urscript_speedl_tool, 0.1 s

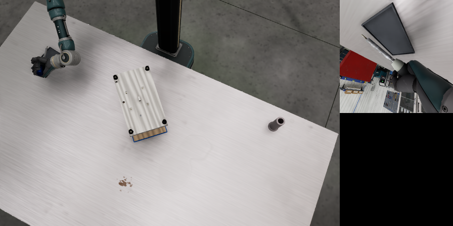R -658 1200 633, -96 -25 8, -27 93 -25, 0, tips 35 65 102, 20 39 66, 6 37 66, -9 34 62, -22 33 58. Base. Camera 1310, 1 95 31, 100 -1 0

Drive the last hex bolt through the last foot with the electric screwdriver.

speedl(in_tool([-0.073, -0.096, 0.072, 0.00, 0.00, 0.00]), a=5)
rq_move(255)
set_thumb([0.000, 0.000, 0.000])
set_index([0.000, 0.000, 0.000])
set_middle([0.000, 0.000, 0.000])
set_ring([0.000, 0.000, 0.000])
set_little([0.000, 0.000, 0.000])
set_base([0.000, 0.000, 0.00])
